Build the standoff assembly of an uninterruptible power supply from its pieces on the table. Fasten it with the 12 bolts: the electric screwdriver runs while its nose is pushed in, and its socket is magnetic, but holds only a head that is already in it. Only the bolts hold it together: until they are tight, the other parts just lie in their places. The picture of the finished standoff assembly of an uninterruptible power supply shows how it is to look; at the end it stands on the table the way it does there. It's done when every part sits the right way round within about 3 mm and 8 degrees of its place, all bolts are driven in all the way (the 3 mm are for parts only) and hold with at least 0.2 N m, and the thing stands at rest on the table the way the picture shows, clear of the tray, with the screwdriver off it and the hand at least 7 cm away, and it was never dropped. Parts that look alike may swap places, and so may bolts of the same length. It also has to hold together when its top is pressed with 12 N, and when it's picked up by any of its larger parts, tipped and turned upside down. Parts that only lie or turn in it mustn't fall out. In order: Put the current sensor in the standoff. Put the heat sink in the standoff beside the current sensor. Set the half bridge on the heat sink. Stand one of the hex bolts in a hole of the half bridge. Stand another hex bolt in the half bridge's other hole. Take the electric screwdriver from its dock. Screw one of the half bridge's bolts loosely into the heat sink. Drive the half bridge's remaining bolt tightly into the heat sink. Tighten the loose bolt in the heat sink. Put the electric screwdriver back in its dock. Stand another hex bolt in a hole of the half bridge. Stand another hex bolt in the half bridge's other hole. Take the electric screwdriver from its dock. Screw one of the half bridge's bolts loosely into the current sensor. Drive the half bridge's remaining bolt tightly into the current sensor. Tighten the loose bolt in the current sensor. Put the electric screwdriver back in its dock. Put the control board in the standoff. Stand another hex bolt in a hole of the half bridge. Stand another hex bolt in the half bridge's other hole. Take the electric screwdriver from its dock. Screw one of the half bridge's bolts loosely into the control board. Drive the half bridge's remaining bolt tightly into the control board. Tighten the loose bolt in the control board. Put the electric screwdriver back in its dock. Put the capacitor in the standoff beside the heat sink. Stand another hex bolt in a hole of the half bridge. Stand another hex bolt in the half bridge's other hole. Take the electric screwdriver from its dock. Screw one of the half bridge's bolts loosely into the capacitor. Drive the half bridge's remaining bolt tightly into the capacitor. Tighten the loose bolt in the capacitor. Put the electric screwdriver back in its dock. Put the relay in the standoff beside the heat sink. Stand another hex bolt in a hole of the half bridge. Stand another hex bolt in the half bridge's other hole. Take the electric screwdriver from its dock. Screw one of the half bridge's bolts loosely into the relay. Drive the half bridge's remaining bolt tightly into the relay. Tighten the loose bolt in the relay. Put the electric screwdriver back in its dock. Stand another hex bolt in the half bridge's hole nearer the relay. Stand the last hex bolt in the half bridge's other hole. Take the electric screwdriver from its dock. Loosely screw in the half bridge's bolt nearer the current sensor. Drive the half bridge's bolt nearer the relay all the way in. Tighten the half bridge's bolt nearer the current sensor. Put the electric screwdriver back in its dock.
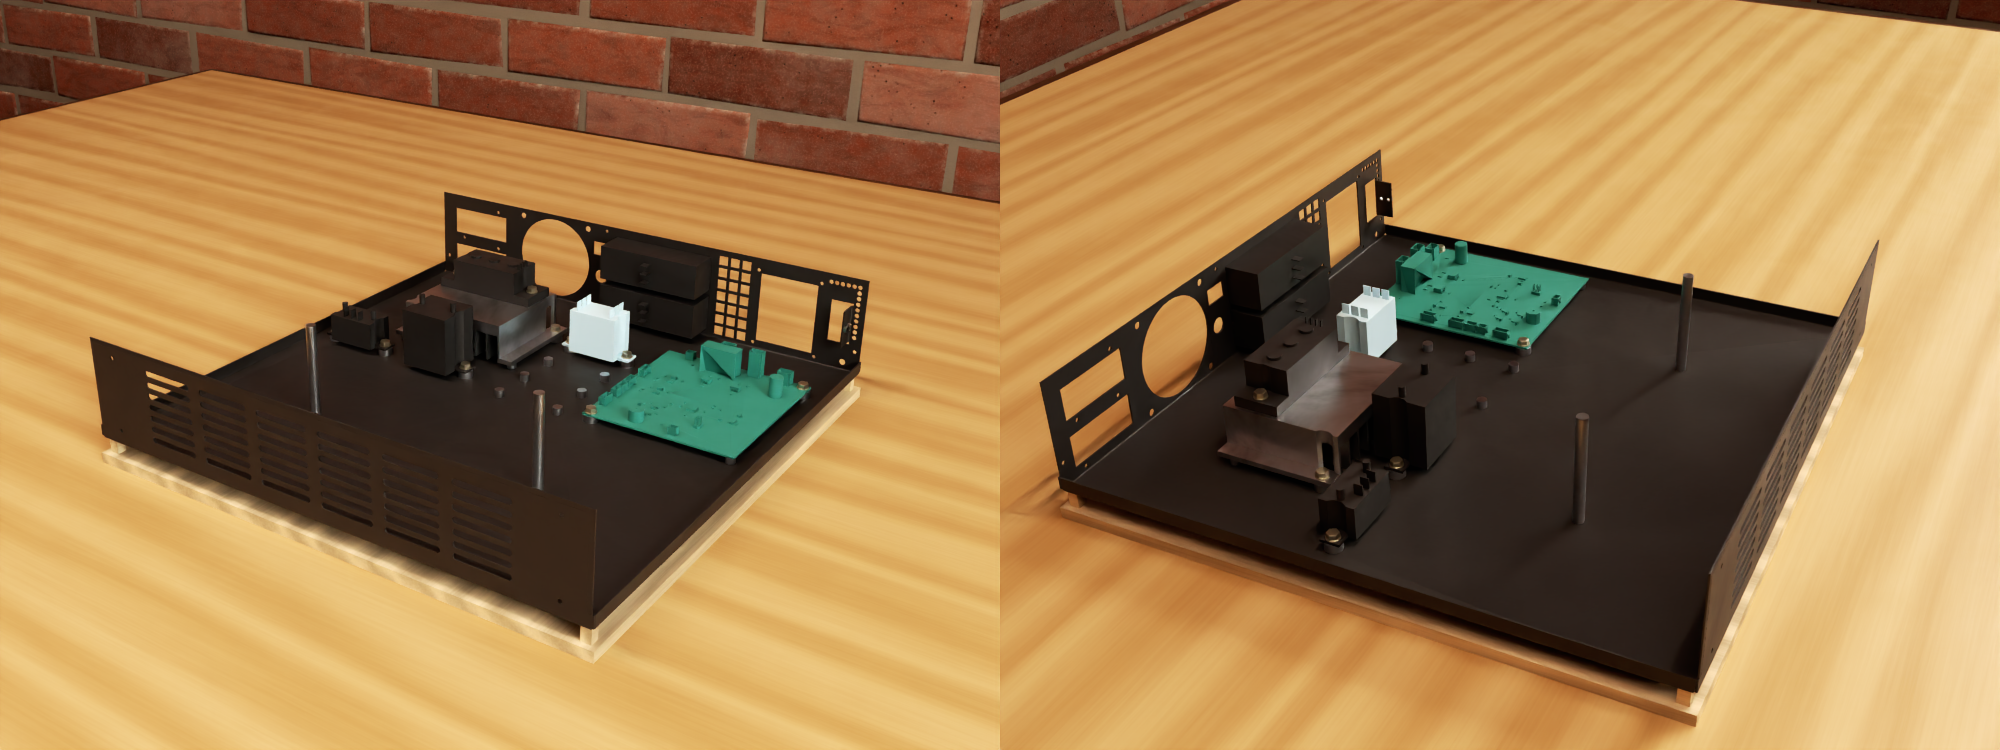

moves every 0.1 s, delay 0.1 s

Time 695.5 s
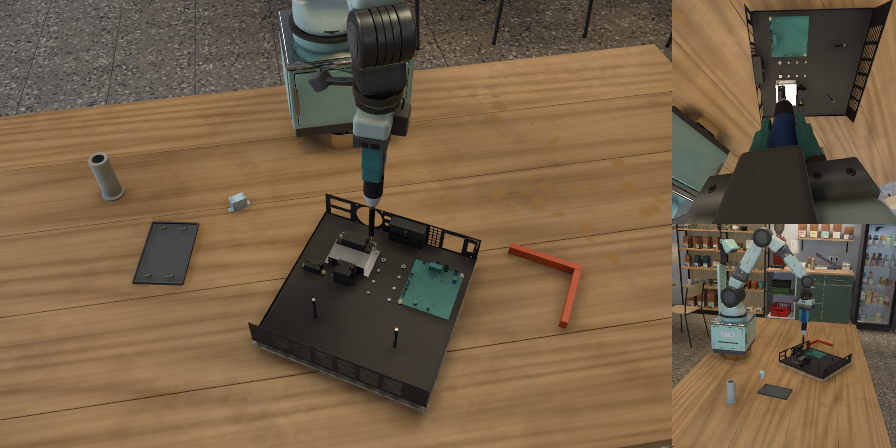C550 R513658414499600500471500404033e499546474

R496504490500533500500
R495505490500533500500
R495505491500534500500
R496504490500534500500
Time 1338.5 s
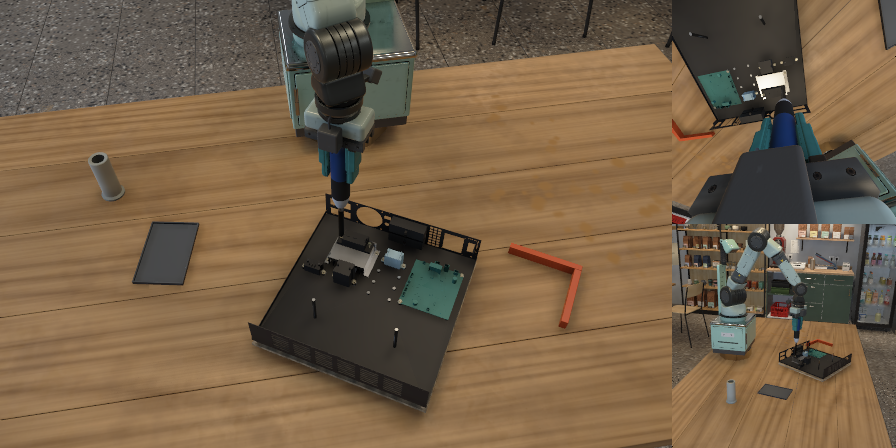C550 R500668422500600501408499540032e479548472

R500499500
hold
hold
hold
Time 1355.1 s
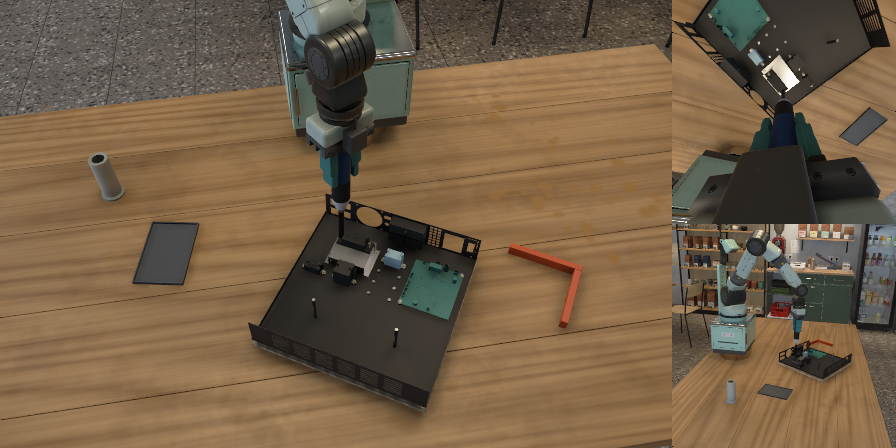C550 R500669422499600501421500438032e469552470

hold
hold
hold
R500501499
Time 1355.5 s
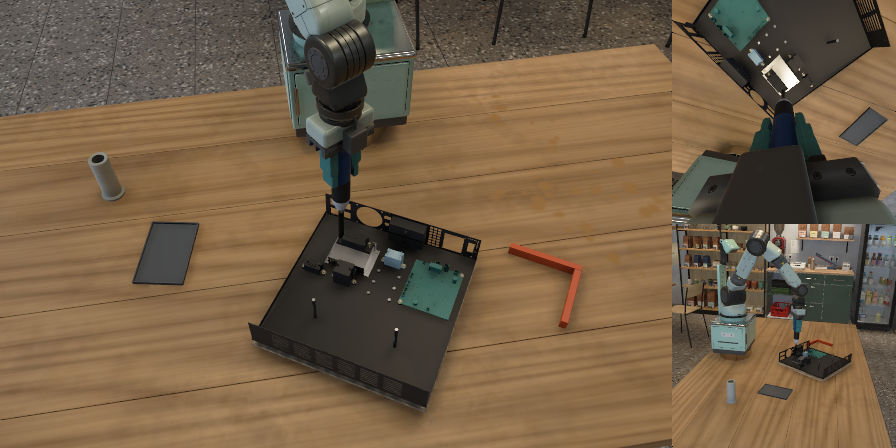C550 R500669422499600501421500438032e469552470

R500499499
hold
R499500500
hold
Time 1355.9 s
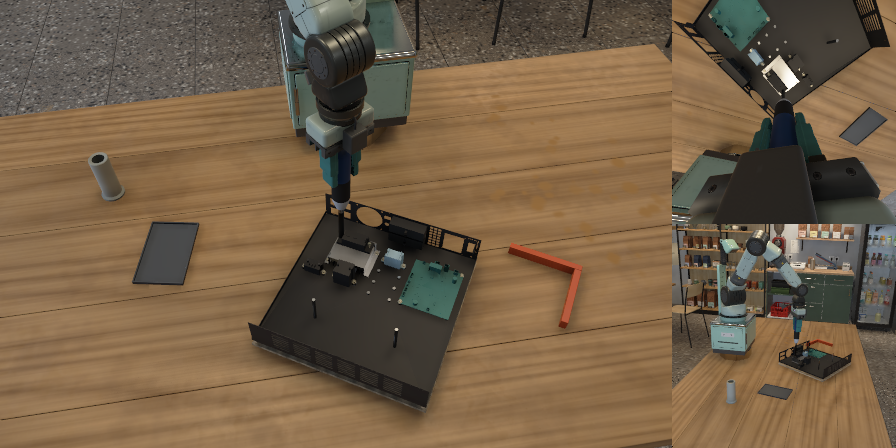C550 R500669422499600501421500438032e469552470

hold
hold
hold
hold
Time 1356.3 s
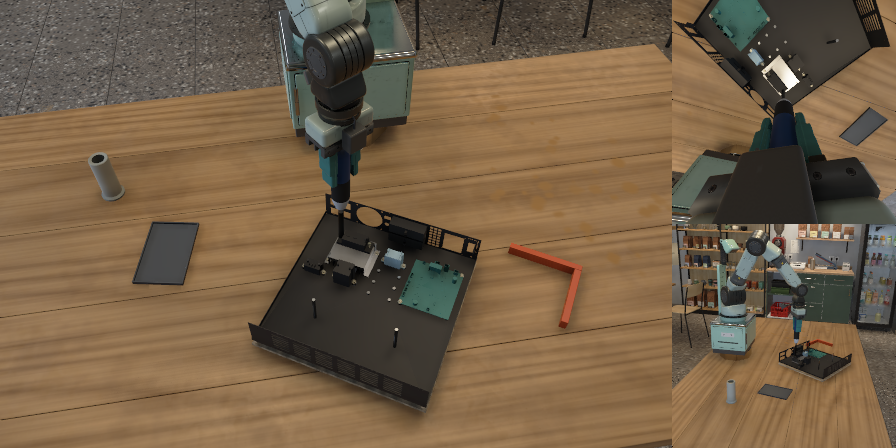C550 R499669422499600501421500438032e469552470

hold
hold
hold
R500499500
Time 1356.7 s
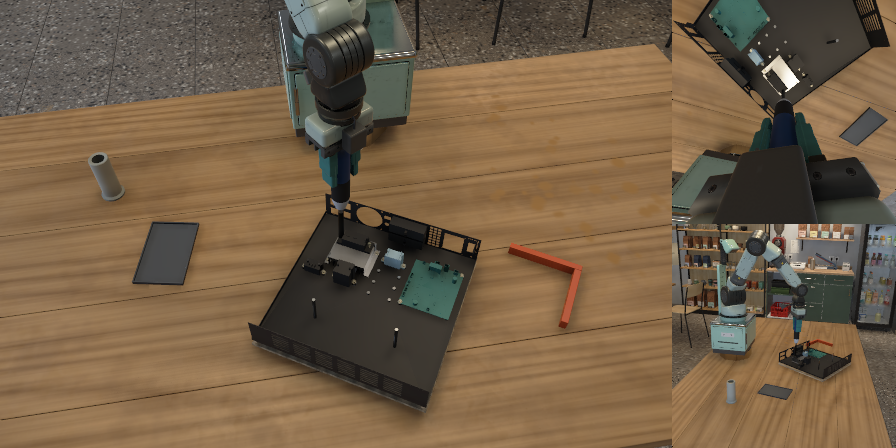C550 R499669422499600501421500438032e469552470

R500498500
R500496500
R500493500
R499492501
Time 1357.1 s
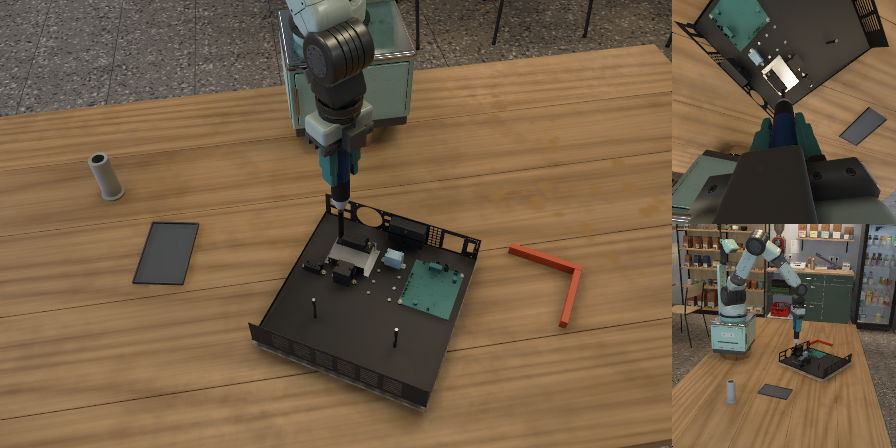C550 R499668422499600500421500438032e469552470

R498492501
R500488500500502500500
R503484498500507500500
R508486495500518500500
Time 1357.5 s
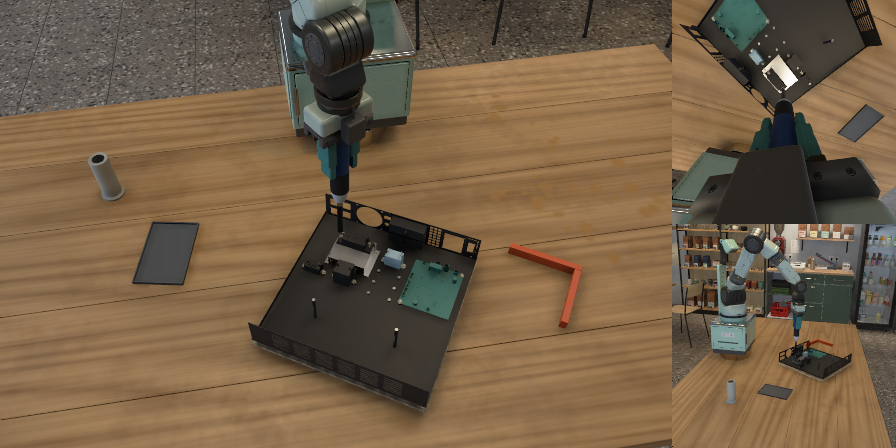C550 R499663422499600500420499440032e469550473

R513492492500527500500
R516496492500532500500e514500493
R517498492500534500500
R517498491500534499500
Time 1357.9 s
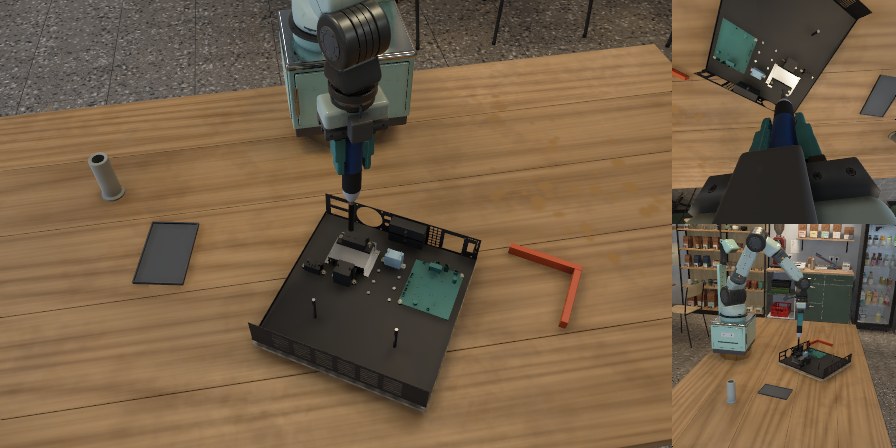C550 R505661419499600501402499478032e475548473

R517498491500534499500
R515499493500531500500
R513501494500526500500
R509506496500518500500
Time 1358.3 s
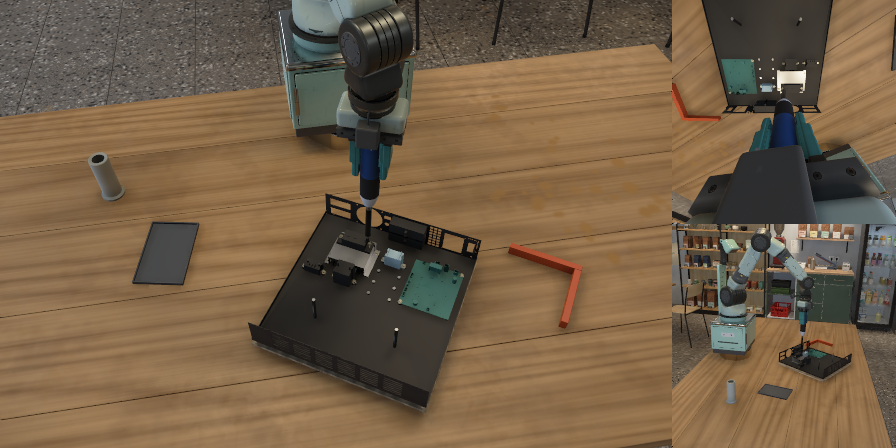C550 R512660416500600501404499527032e482549470

R504510497500510500500
R502507499500505500500
hold
hold
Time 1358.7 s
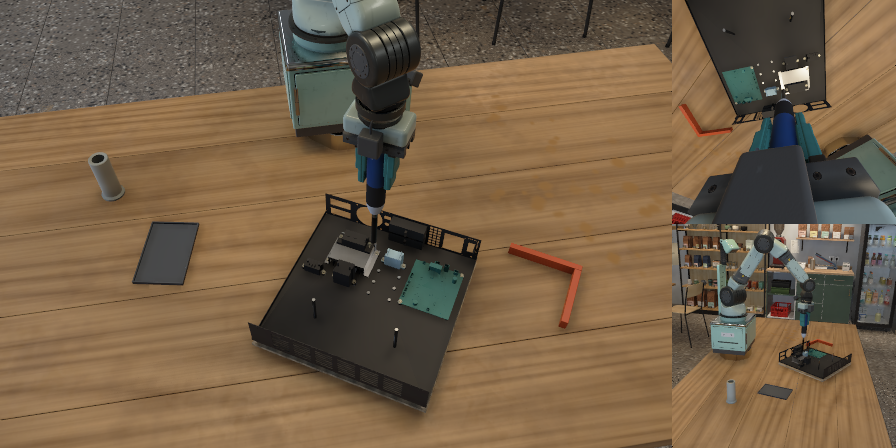C550 R514664415500600501409499540032e485550467

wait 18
R499500500
R499501501
R498502502
R498503502
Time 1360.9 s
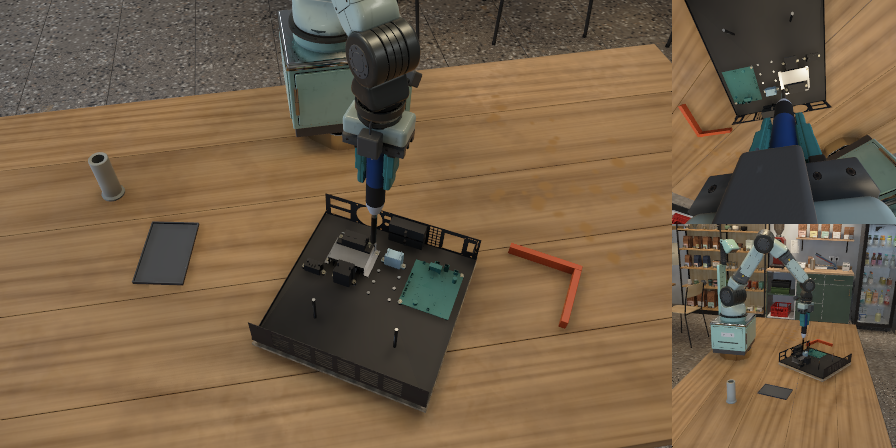C550 R514664415500600501408499540032e485550467

R498503502
R498502502
R499502502
R499502501
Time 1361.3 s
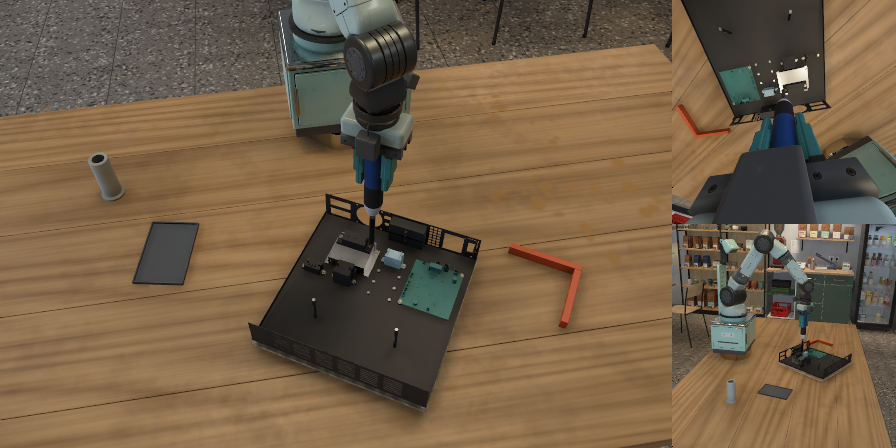C550 R513666416500600501408499540032e484550467

R499502501
hold
R500501500
R499501500
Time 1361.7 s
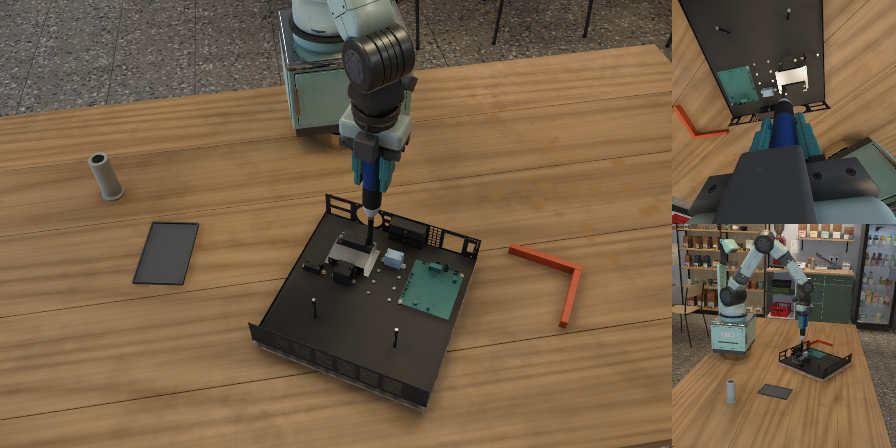C550 R512667416500600501408499540032e484551466

hold
hold
R500500500
R500501500
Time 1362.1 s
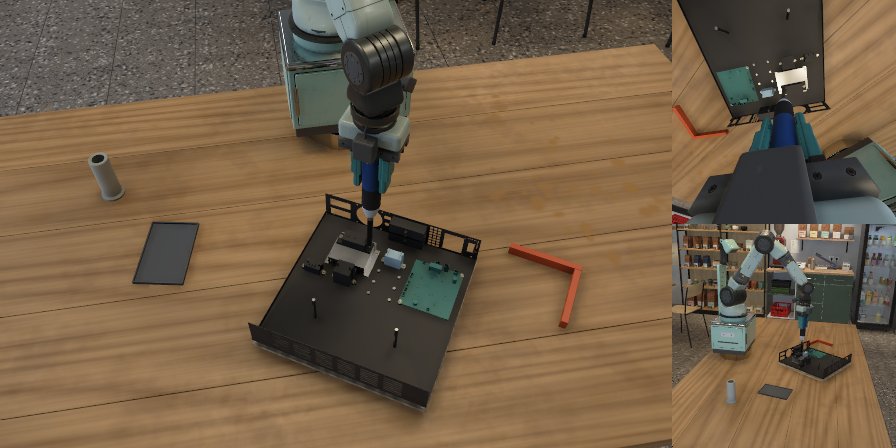C550 R512667416500600501408499540032e484551466

hold
R500499500
hold
hold
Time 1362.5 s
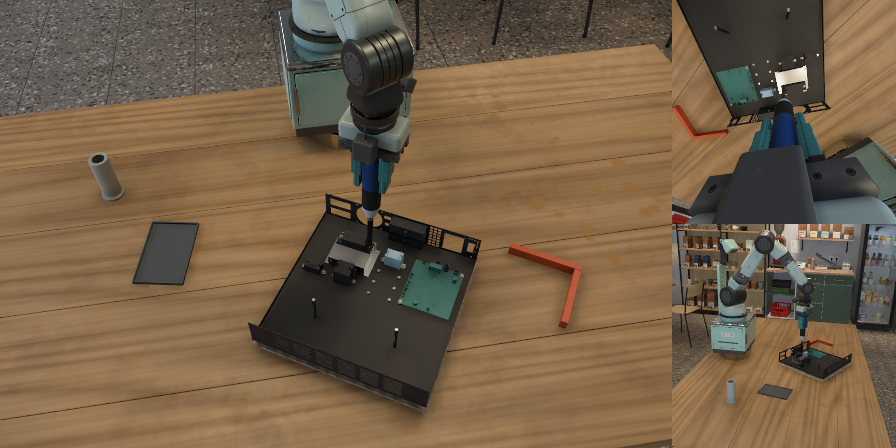C550 R512668416500600501408499540032e484551466

hold
hold
hold
hold
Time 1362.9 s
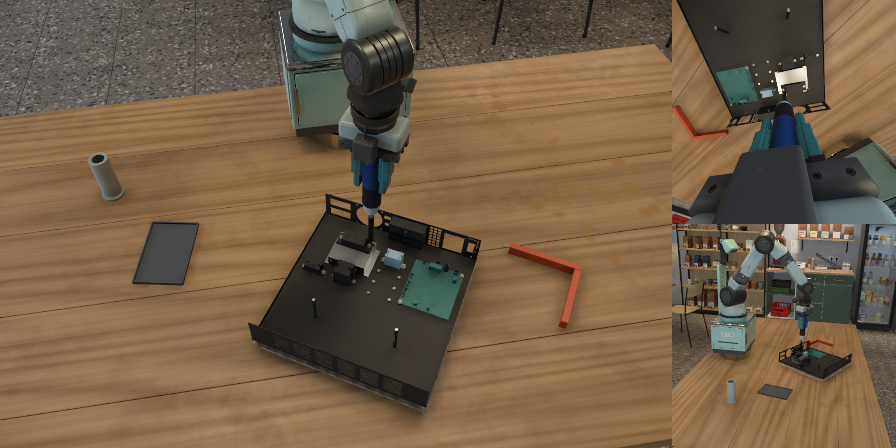C550 R512668416500600501408499540032e484551466

hold
R500500500
R501501500500494500500
R502501499500482500500
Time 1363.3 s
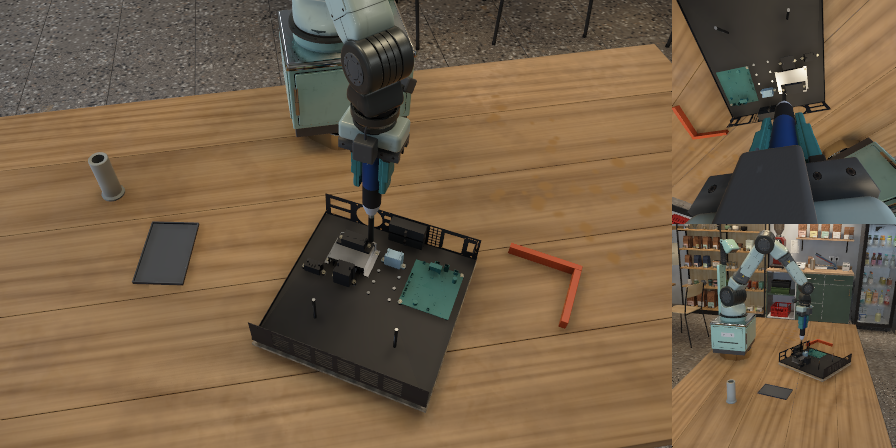C550 R512668416500600501408499539032e484551466

R501499498500474500500
R499499498500470500500
R498499499500470500500
R498499500500470500500
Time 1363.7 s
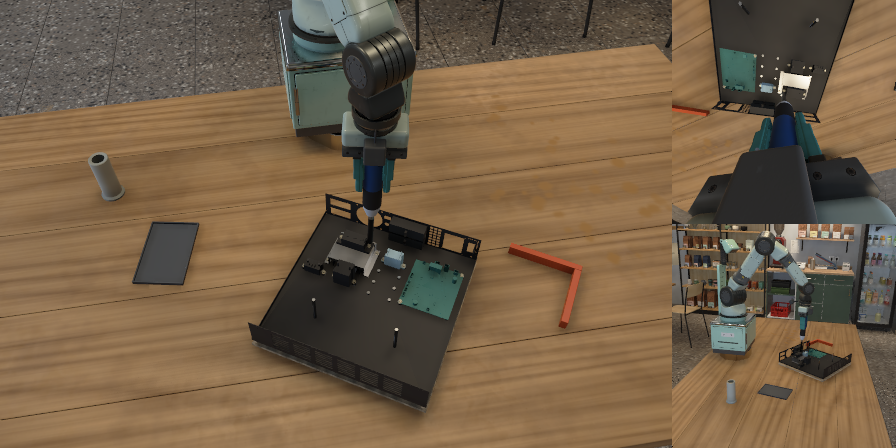C550 R512668416500600501400500500032e482552465

R498499501500470500500
R498499503500470501500e487504499
R498499503500470501500
R499500503501471501500
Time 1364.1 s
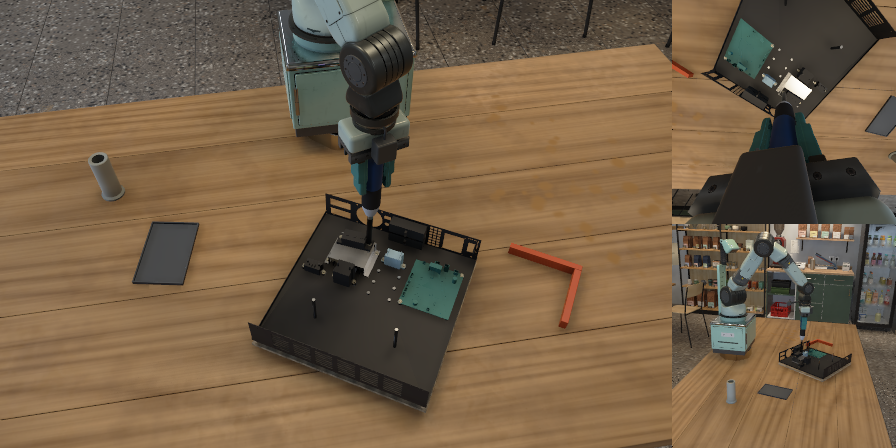C550 R512668416501600499410500456032e476554464

R501500502501471502500
R501499501501471502500
R501499499500471502500
R500500498500471502500
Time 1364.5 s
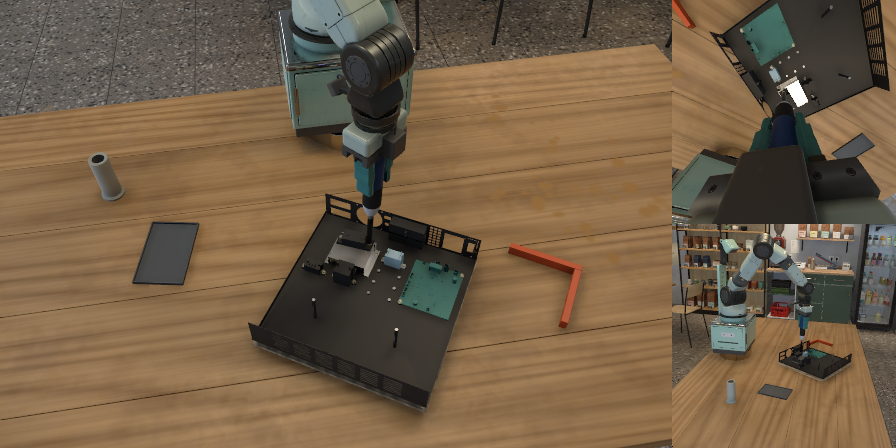C550 R513668416501600500438500421032e472556463

R499500498500470501500
R498499500501470500500e486509496
R498499501500476501500
R498499501500488501500
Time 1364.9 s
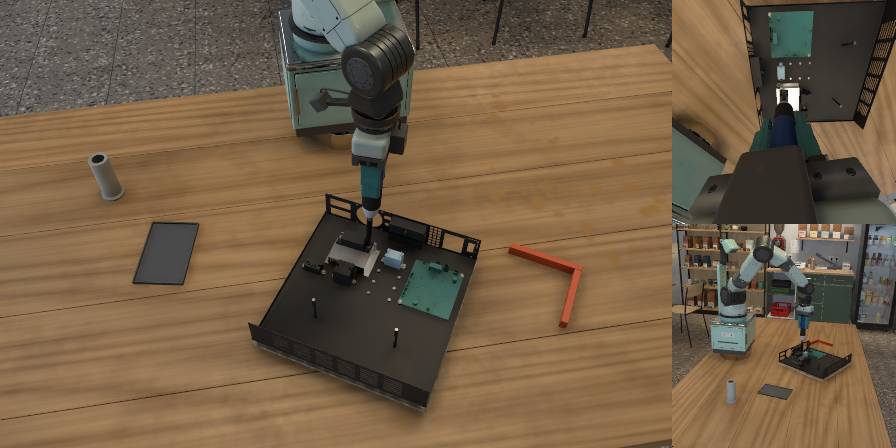C550 R513668416500600500479500402032e467559461

hold
hold
hold
hold
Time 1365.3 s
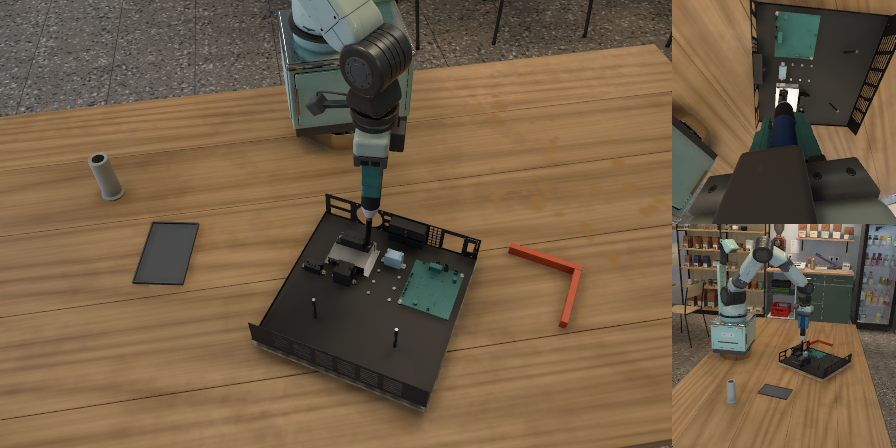C550 R512668416501600500485500401032e466559461

R500500500501496502500
R502500499501489502500
R501500499500484501500
R499500498500483500500
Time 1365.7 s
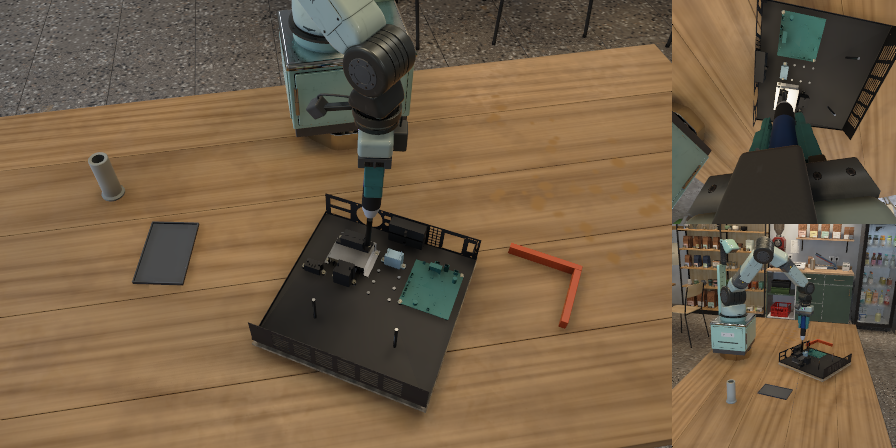C550 R513668416499600500496500400032e466560461

R497500499500483500500
R497500500500483501500e491506499
R497500502500483501500
R497500503500483501500
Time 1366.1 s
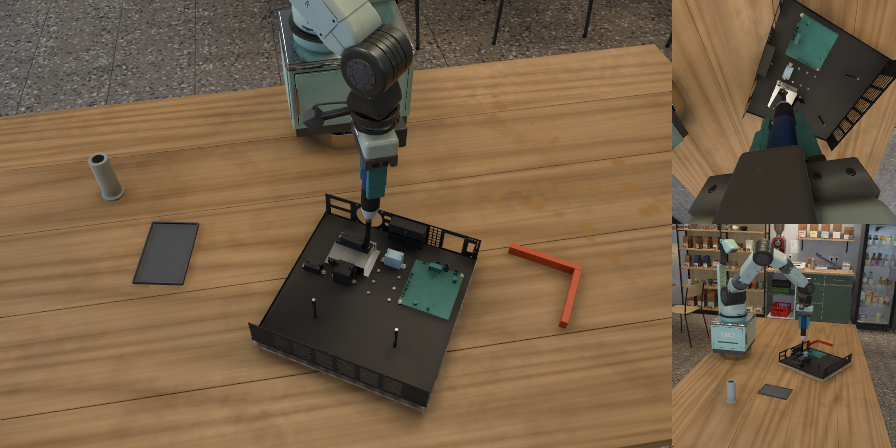C550 R512668415500600500523500403032e462563460

R499500503500482501500
R500500503500482502500
R502500502500483502500
R503500500501483501500
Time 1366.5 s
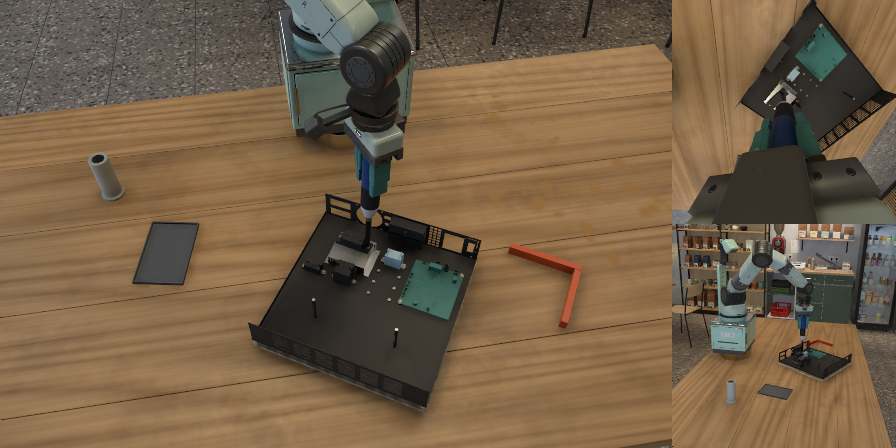C550 R512668416500600499548499412032e459564460

R503500498501482501500
R502500497500482500500
R500499498499483500500
R498499499499483500500e490507499
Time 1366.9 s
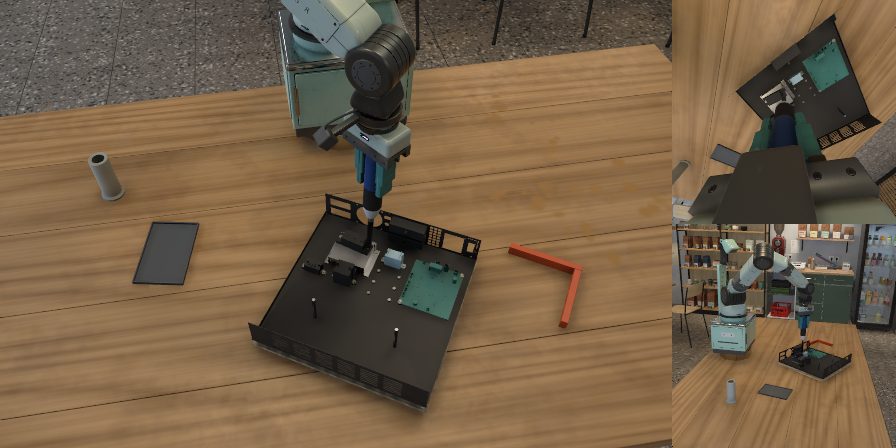C550 R513668416499600500570501429032e458567458

R498499500500487500500
R498500500500493500500
hold
hold
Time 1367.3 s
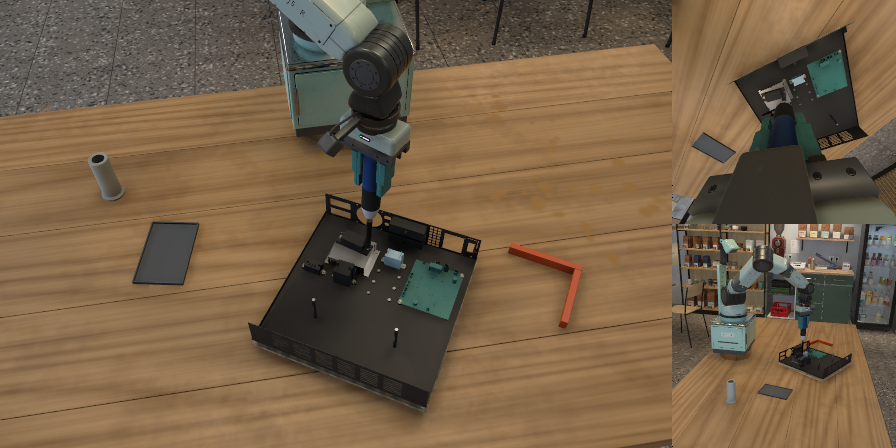C550 R512668416499600500580500441032e455569457

hold
hold
hold
R500501500
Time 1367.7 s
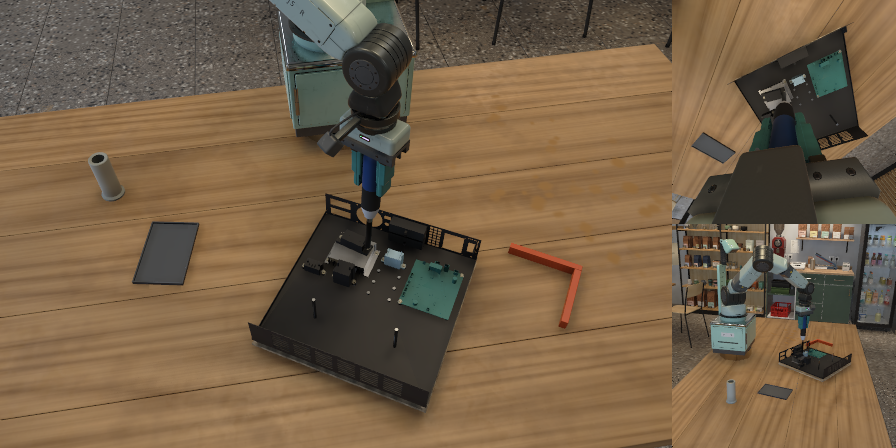C550 R512668416500600500580500440032e455569457

R499501501
R498501501
R498501501
R500501502
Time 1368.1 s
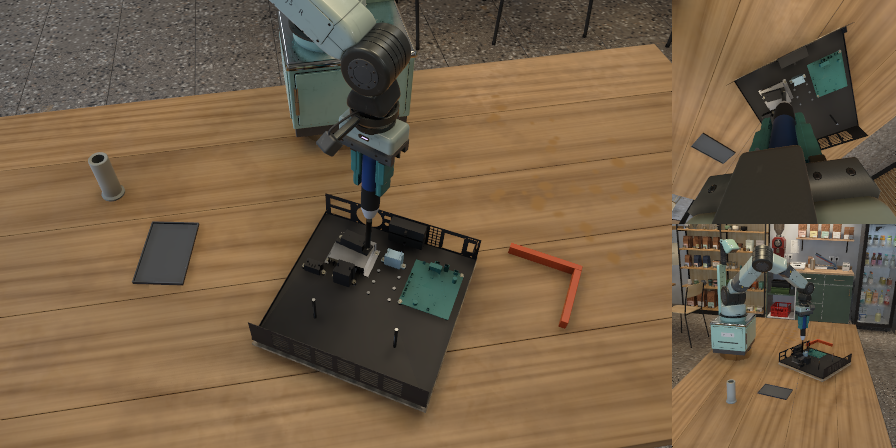C550 R512668416500600500580500440032e454569458

R501501502
R502501501
R502501499
R502501498
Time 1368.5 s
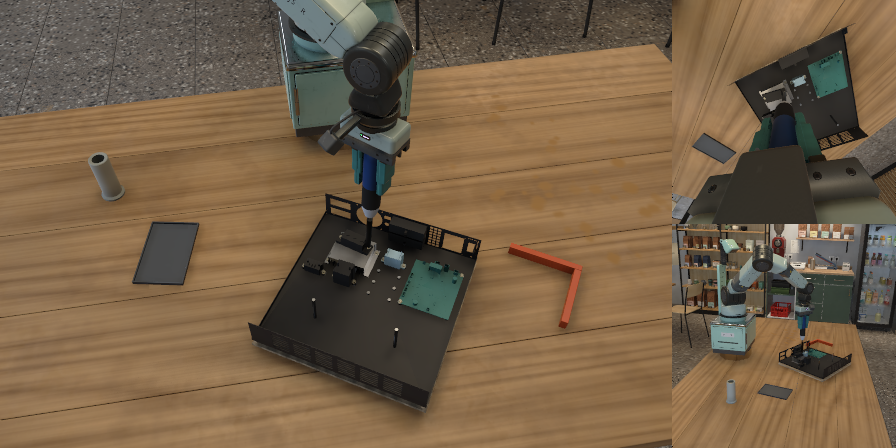C550 R513668416499600500580500440032e455569458

R501501497
R499500497
R498499497
R498499498
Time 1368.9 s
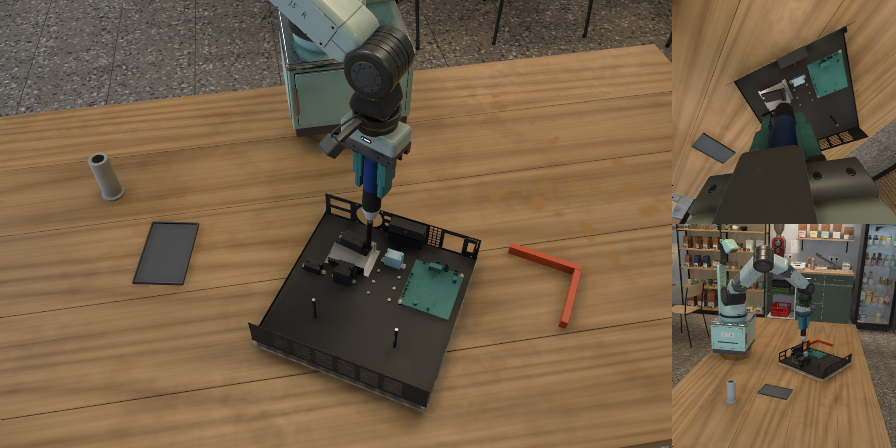C550 R513669416499600500580501440032e455570457

R498499500
R498499502
R499499503
R500499503
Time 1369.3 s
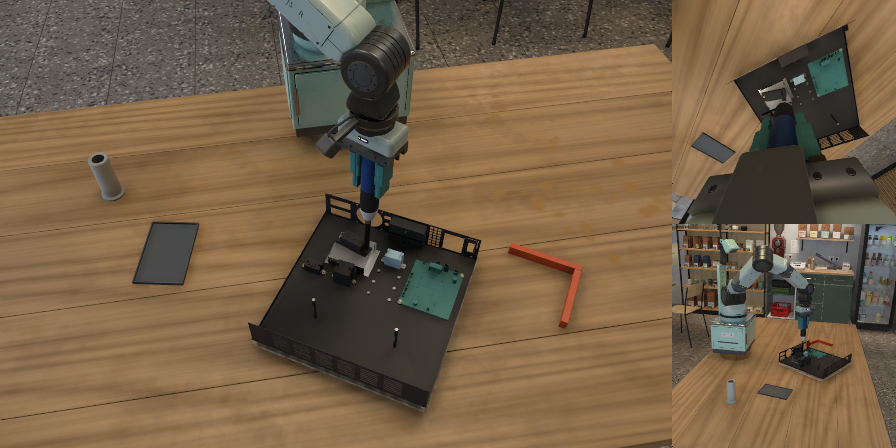C550 R512669416500600500580500440032e455569457

R501499503
R502499502
R502499501
R500499499
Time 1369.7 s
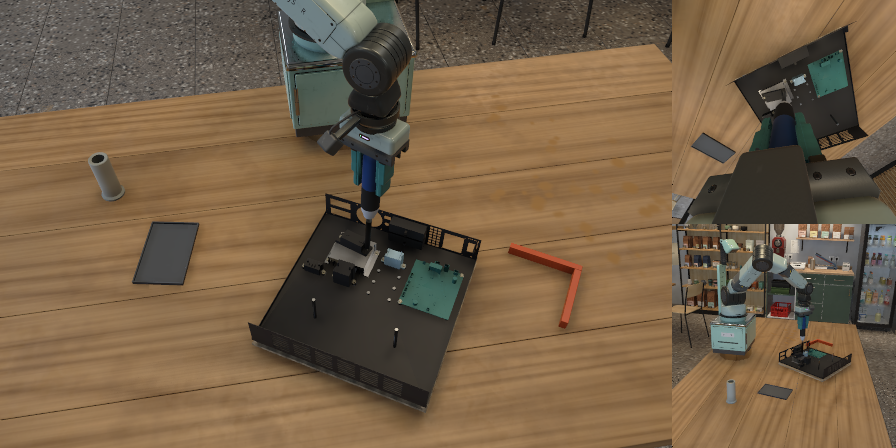C550 R512669416499600499580500440032e455569458

R500498498
hold
hold
hold
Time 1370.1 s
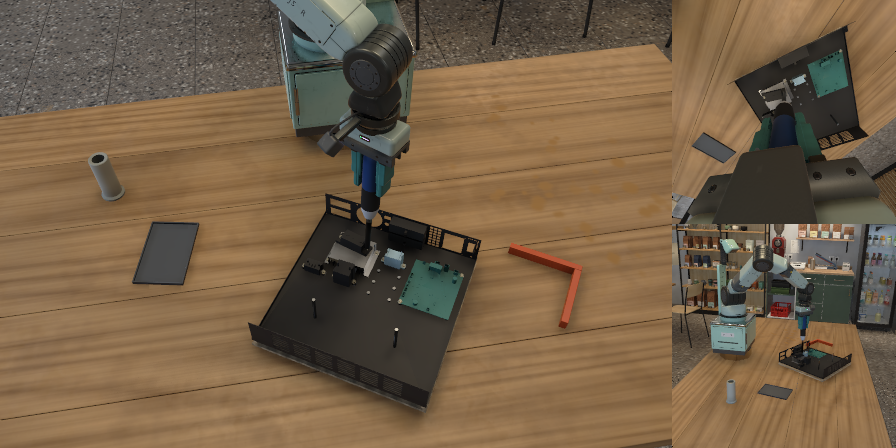C550 R512668416499600500580501440032e455569457

hold
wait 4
R500500500
hold
hold
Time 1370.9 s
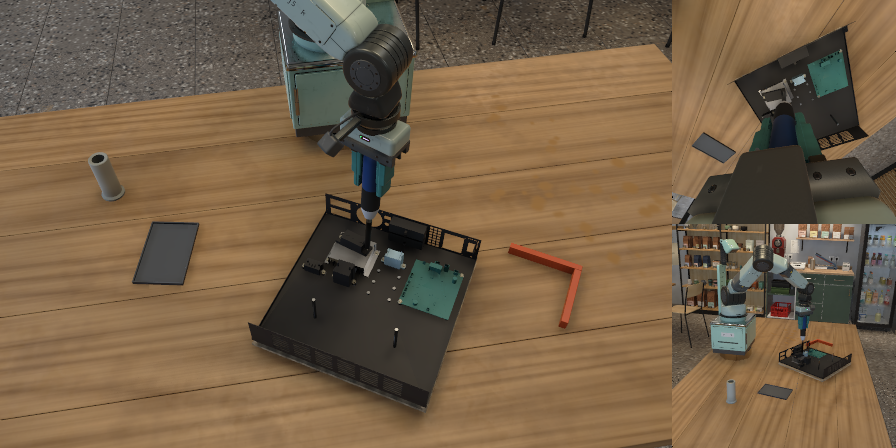C550 R512668416499600500580501440032e455569457

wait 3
R500500500
R500501500
R500499500
hold
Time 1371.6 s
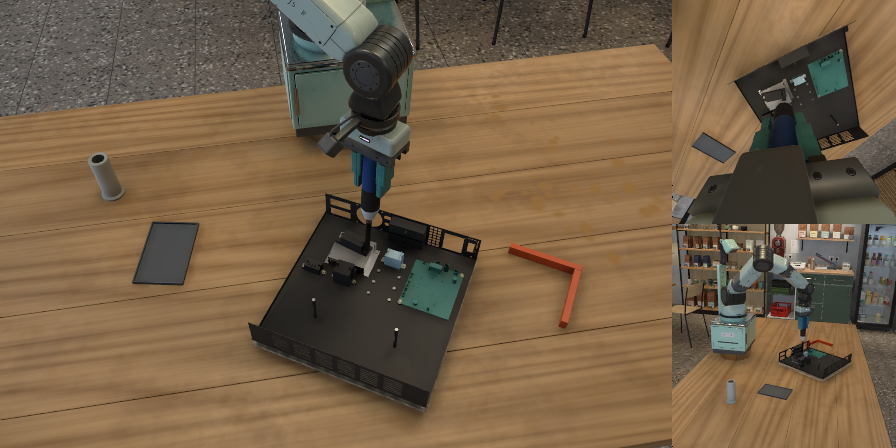C550 R512669416499600500580501440032e455569457

hold
hold
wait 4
R500500500
R501501500
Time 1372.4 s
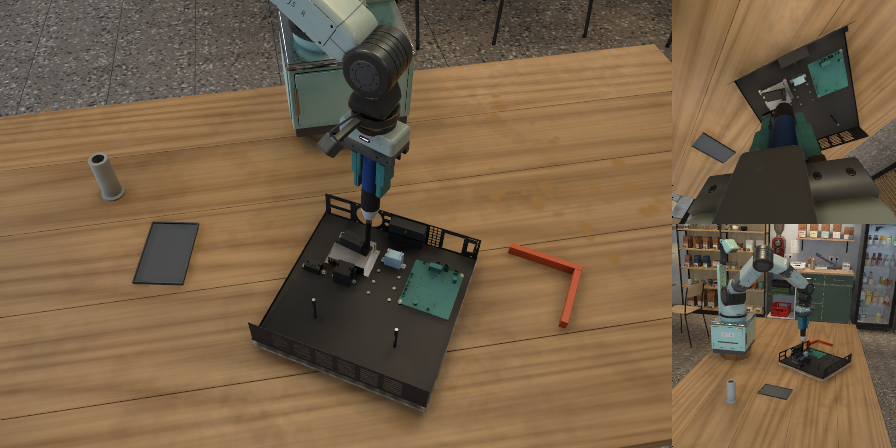C550 R512669416499600500580501440032e455569457

R501502499
R501502498500500499500
R500501498
R498501499
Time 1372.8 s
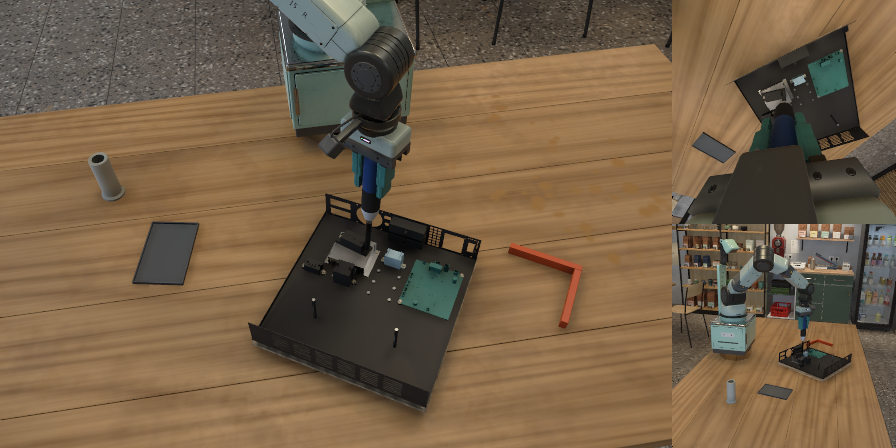C550 R512669415499600500580501440032e455569457

R498502500
R498502502
R499501503
R500501503
